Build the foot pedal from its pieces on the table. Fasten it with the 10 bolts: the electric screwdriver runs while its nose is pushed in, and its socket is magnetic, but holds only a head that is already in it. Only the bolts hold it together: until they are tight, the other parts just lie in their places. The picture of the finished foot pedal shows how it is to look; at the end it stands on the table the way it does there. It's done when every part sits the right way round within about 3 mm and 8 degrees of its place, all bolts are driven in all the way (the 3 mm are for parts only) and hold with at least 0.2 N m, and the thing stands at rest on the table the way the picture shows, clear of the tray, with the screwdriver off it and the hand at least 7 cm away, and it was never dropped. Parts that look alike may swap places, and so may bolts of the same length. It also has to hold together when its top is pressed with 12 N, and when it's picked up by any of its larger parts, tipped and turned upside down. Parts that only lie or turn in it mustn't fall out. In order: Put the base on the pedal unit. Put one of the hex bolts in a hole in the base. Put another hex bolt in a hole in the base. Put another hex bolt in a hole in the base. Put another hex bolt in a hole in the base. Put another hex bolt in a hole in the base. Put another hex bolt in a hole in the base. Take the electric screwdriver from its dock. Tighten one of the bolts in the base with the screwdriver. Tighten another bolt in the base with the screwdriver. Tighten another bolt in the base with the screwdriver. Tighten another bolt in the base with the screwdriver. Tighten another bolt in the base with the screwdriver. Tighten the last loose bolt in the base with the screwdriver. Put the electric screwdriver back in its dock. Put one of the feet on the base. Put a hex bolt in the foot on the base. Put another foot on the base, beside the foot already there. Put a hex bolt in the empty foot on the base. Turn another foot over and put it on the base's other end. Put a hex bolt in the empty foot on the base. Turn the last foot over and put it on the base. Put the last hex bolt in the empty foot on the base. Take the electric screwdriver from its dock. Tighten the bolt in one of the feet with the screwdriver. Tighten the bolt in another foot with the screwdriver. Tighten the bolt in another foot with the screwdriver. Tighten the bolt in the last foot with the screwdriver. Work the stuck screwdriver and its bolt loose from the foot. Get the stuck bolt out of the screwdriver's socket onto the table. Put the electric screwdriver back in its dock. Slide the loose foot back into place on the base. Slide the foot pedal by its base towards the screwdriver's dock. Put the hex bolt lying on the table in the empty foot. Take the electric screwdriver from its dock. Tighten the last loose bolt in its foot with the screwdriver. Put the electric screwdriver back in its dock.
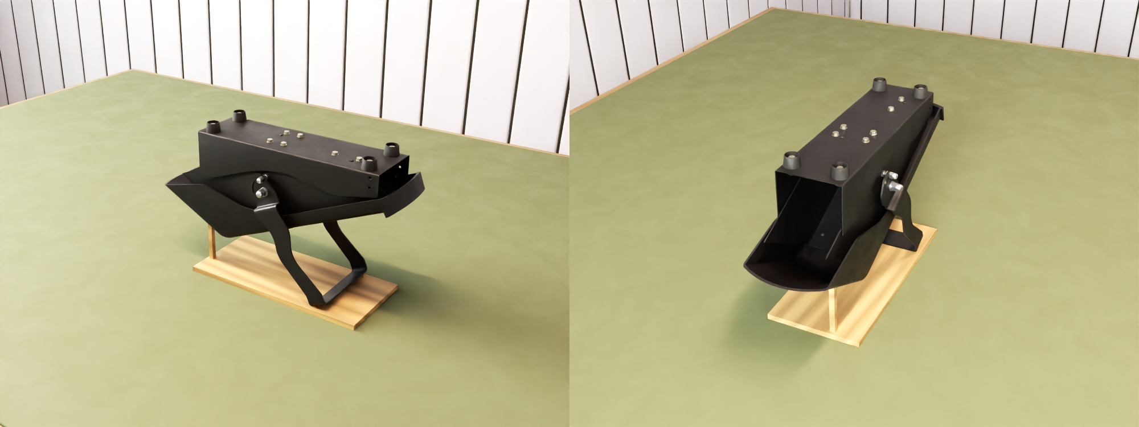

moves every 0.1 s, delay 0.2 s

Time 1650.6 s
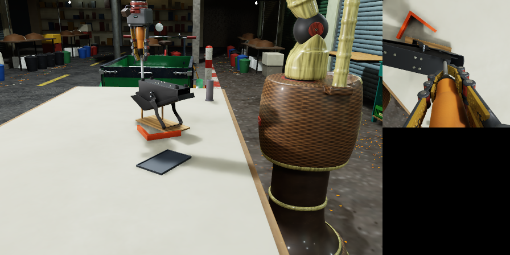C518 R452532570502600504411500546025e547418569

hold
hold
hold
hold
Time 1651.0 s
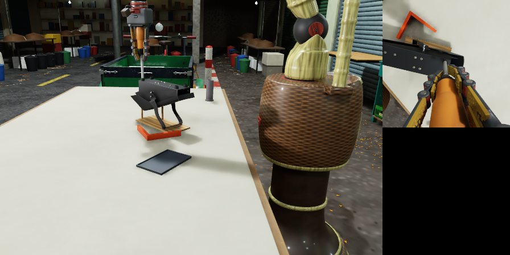C518 R452532570502600504411500546025e547418569

hold
hold
hold
hold
